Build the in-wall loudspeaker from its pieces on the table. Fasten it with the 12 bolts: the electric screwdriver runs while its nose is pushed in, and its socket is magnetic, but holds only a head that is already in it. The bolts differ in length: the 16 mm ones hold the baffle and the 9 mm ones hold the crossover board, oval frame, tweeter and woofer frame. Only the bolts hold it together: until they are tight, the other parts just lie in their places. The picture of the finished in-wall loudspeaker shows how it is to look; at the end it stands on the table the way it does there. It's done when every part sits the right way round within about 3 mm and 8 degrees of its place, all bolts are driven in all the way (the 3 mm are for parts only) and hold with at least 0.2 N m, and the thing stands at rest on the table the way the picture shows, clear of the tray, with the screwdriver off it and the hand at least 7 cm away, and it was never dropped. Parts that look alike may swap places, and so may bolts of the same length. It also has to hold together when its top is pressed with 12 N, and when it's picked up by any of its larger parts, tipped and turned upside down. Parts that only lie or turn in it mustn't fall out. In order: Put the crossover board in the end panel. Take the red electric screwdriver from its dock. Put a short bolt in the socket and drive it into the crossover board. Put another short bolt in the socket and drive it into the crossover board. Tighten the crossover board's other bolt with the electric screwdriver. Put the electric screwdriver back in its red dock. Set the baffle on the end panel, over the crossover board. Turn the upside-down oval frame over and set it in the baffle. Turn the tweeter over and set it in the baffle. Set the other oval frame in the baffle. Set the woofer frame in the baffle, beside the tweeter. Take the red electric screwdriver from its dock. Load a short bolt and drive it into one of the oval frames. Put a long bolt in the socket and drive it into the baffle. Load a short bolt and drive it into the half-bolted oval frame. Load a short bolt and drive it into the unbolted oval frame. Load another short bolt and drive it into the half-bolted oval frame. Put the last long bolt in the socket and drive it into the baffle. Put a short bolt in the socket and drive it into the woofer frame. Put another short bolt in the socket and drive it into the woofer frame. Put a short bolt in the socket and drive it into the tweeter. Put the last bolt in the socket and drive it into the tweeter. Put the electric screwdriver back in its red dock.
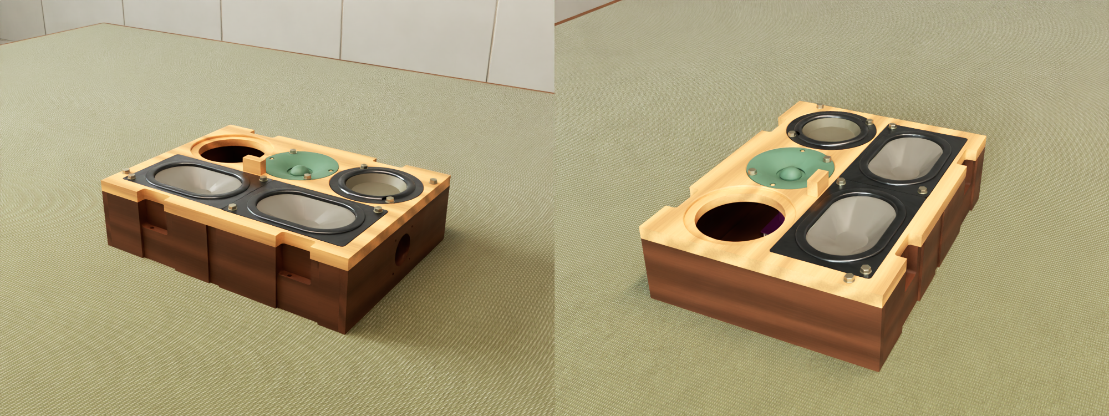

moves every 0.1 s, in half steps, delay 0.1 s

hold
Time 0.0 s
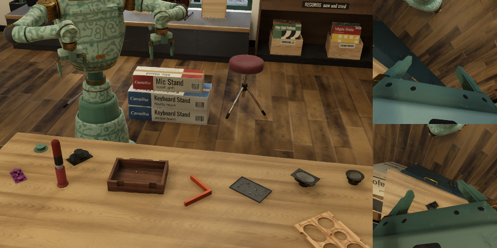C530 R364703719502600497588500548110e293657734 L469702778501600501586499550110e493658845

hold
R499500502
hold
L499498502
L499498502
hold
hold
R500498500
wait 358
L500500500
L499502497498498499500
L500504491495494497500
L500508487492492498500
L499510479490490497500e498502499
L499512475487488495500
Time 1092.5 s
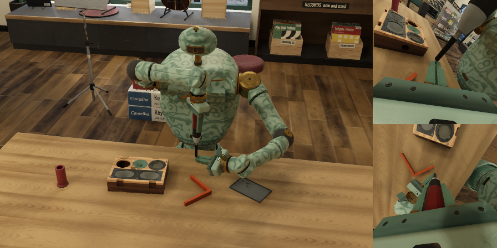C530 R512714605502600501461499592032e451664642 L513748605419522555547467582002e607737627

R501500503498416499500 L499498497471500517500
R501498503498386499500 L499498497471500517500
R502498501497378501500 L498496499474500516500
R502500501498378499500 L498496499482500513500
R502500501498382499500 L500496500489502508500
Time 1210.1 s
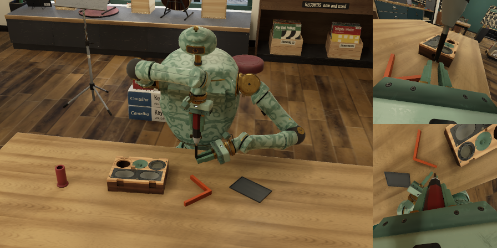C530 R511714604500600501408499538032e451663642 L512749604406523475474498597010e627747651

hold
hold
hold
hold
hold
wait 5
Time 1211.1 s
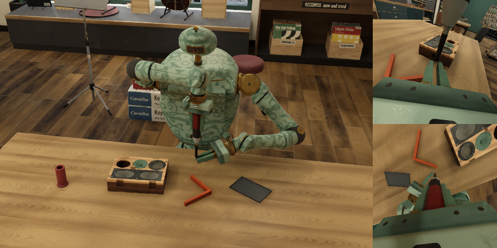C530 R511714604500600501408500538032e451664642 L512749604406523475474498597010e627747651

hold
hold
hold
hold
hold
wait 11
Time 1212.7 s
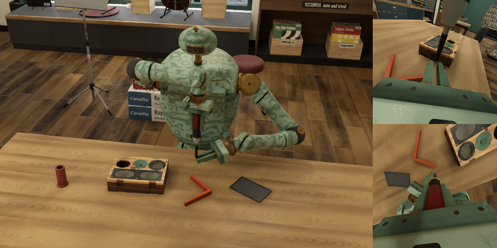C530 R511714604500600501408500538032e451664642 L512749604406523475474498597010e627747651

hold
hold
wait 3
R500492500 L501500503e504492497
R497488501 L505500503
R492484503 L510498503
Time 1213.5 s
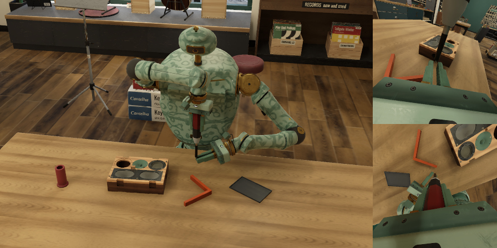C530 R511714604500600502408500538032e451663642 L512749604406523475474498597010e627747651

R481484506 L515496506502500496500
R461488509 L523494503503500490500
R440494512 L536492500505500482500
R419498513 L550488499507500470500
R408502513 L560484497509500460500
